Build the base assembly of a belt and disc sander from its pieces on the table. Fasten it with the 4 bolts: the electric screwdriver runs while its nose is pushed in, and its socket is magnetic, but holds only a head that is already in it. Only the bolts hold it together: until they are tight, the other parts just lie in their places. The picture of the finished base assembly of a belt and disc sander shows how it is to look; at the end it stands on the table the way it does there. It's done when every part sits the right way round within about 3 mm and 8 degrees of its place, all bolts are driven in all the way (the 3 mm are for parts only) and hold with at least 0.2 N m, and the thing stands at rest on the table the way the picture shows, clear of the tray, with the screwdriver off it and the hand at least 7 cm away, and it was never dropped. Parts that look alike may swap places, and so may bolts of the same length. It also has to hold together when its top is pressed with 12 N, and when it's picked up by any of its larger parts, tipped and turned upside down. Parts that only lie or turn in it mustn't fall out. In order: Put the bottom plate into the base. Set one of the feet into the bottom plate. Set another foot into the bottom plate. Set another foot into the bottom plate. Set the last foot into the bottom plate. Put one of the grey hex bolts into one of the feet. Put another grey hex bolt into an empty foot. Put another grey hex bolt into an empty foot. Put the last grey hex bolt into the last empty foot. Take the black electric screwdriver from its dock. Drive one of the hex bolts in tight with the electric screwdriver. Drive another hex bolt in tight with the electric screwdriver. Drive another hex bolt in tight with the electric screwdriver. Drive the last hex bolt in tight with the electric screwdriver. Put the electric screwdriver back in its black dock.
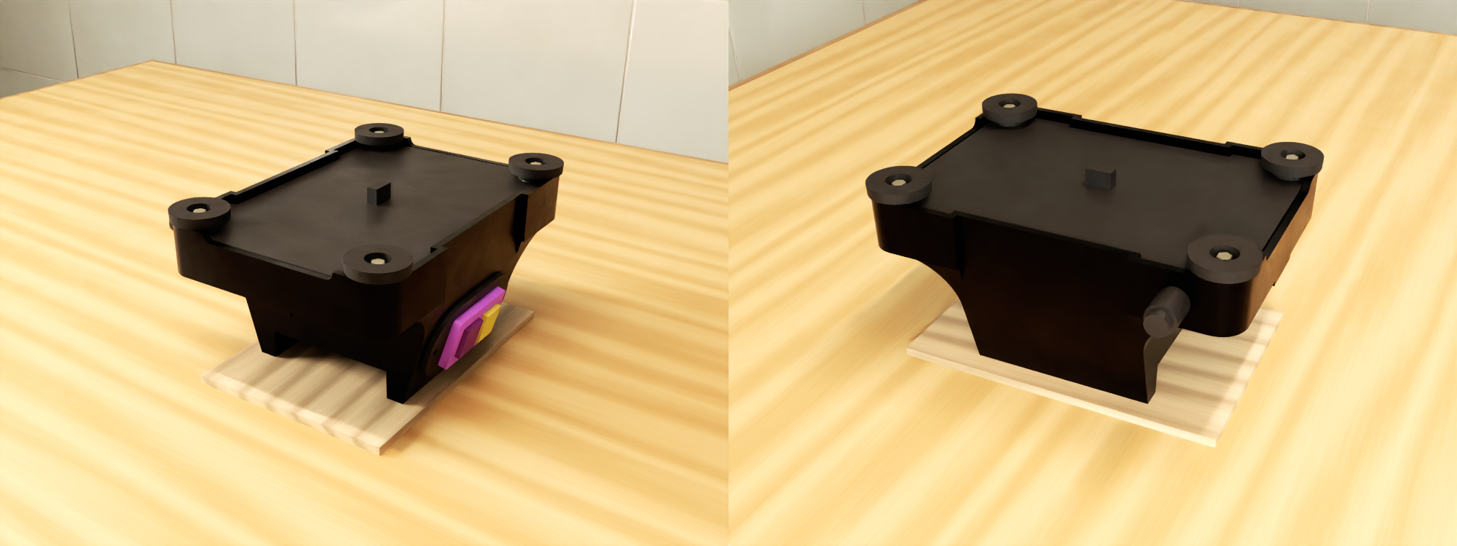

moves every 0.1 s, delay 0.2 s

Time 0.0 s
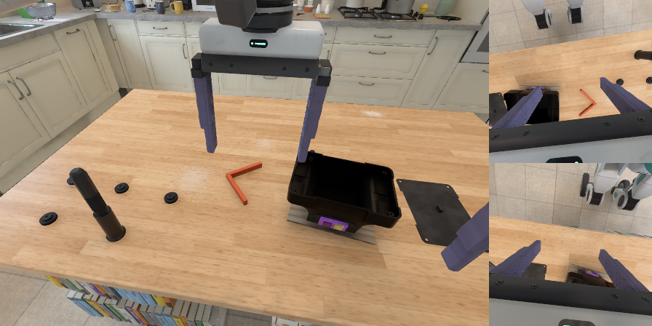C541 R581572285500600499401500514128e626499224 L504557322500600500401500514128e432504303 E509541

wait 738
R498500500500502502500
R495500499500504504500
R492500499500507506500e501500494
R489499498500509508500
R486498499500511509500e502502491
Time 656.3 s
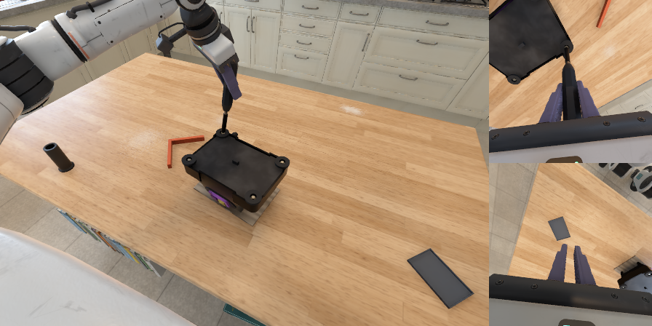C547 R600580280502597525400500506015e630545201 L491583393525592530444489582028e419538325 E525547

hold
hold
hold
hold
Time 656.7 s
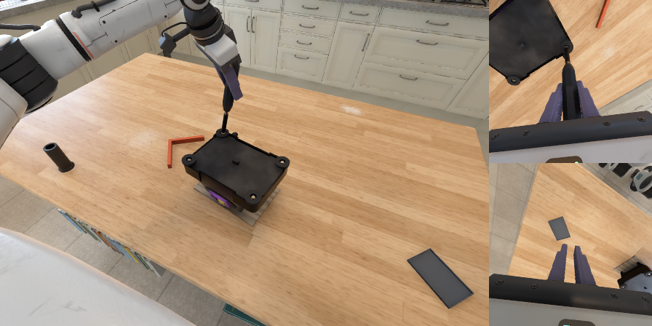C547 R600580280502597525400500506015e630545201 L491583393525592530444488582028e419538325 E525547

hold
hold
hold
hold
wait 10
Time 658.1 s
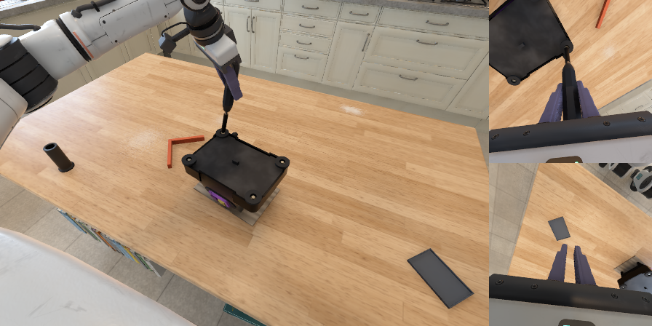C547 R600580280502597525400500506015e630545201 L491583393525592530444488582028e419538325 E525547

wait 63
L500501500
L500499500
L499497500
L497496500500500498500
L496495500500500497500
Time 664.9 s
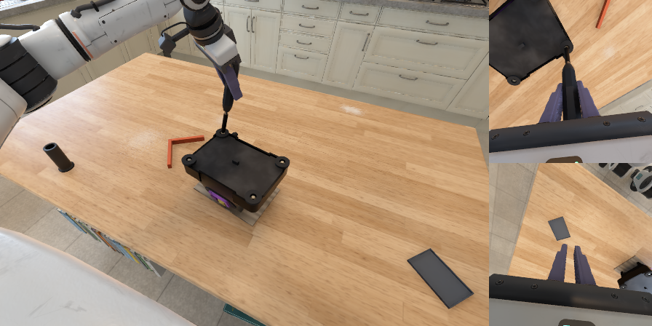C547 R600580280502597525400500506015e630545201 L491583392525592529444489582028e419538325 E525547

L496495500500500496500
L496496502499500497500
L496498503498500498500
L497499503497500497500
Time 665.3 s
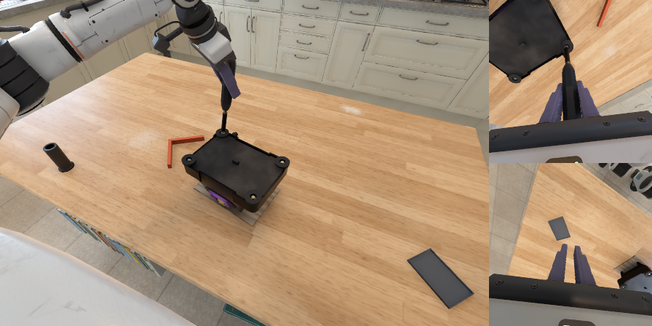C547 R600580280502597525400500506015e630545201 L489582393529591529444492582028e416538324 E525547

L497499503498500497500
L496498503498500497500
L496498503497500498500
L496499503497500498500
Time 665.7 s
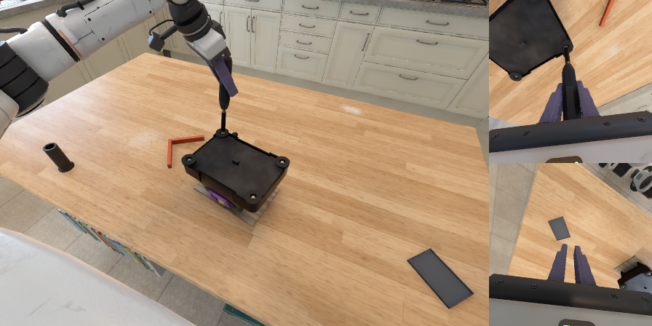C547 R600580280502597525400500506015e630545201 L488582394534591525444498583028e416539324 E525547

L497498503498499497500
L496498503498499497500
L496499503497500497500
L497500503497500498500
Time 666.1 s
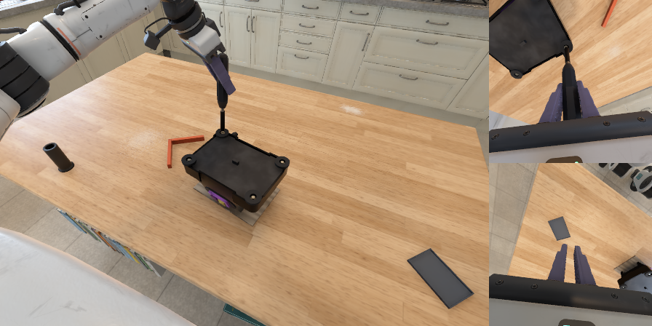C547 R600580280502597525400500506015e630545201 L486581396537590522443503582028e416539324 E525547

L497500503497500497500
L497499503498500497500
L496499503498500497500
L497499503497499497500
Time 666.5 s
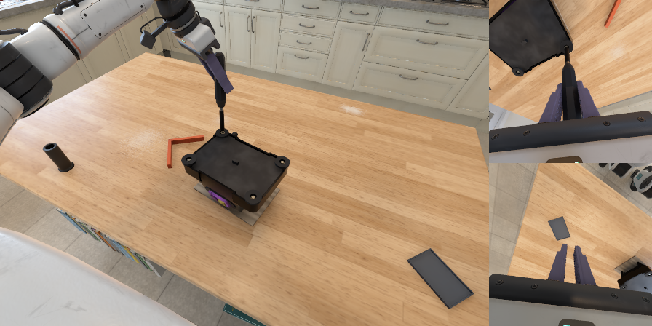C547 R600580280502597525400500506015e630545201 L485582397541589518444509582028e417539324 E525547

L497499503497499497500
L497500503497500497500
L496500503497500497500
L497500503497500498500
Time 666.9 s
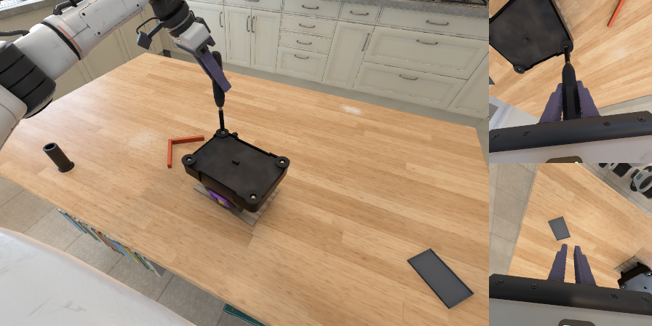C547 R600580280502597525400500506015e630545201 L483582398545588514444516581028e418540325 E525547

L497500502498500498500
L499500501
hold
L500499498501500499500
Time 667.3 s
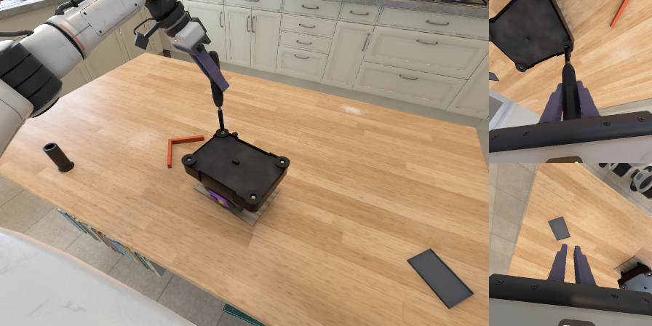C547 R600580280502597525400500506015e630545201 L482582399548587511444520581028e420540325 E525547

L499499496502500498500
L498499495503499498500
L498498495503499498500
L499497495503500498500
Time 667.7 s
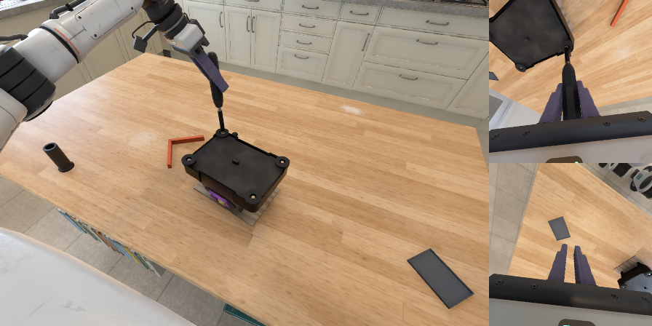C547 R600580280502597525400500506015e630545201 L482583398549586514444519581028e415541324 E525547

L499498495502500498500
L499499495502500498500
L499499494502500498500
L499499495501500498500
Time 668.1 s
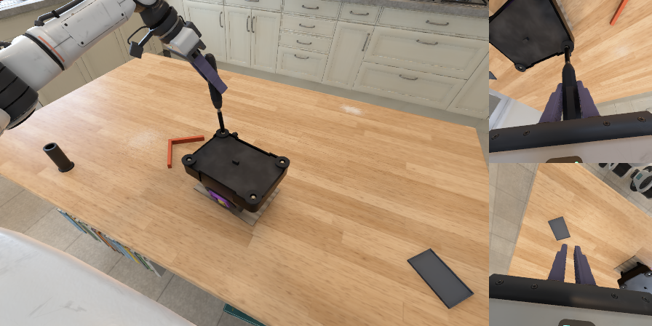C547 R600580280502597525400500506015e630545201 L481582396551584519444516581028e410543321 E525547

L500499497
hold
hold
hold
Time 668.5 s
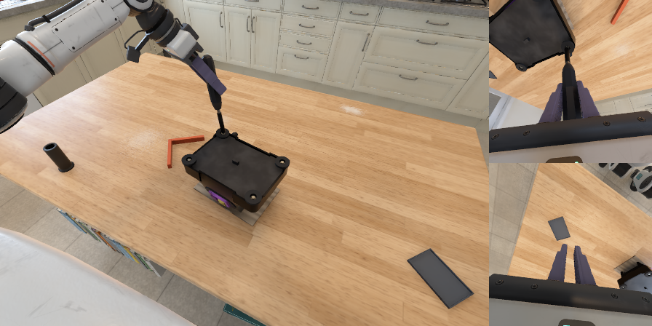C547 R600580280502597525400500506015e630545201 L481582395553583520444516582028e407543320 E525547

hold
hold
hold
hold
